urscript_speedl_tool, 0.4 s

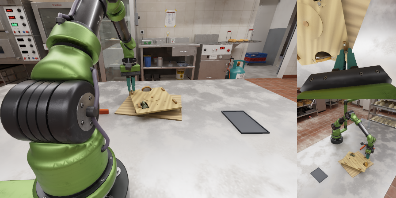R -94 256 678, 0 100 0, -97 0 -25, 11. Camera 314, -1 43 90, 100 1 0

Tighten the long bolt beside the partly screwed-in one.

speedl(in_tool([0.003, 0.008, -0.002, 0.02, 0.01, -1.43]), a=5)
rq_move(224)
